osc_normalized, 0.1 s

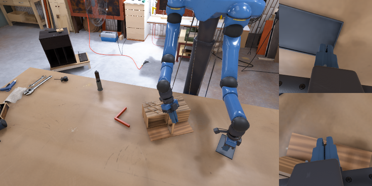R 695 150 151, 17 53 -83, 95 -30 1, 6. L 625 459 45, 0 0 -100, 100 10 0, 2. Base. Camera 1336 359 948, -60 -44 -67, -58 81 -1

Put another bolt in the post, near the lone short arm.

[0.000, 0.000, 0.000, 0.000, 0.000, 0.000, 1.00, 0.000, 0.000, 0.000, 0.000, 0.000, 0.000, 1.00, 0.000, 0.000, 0.000]
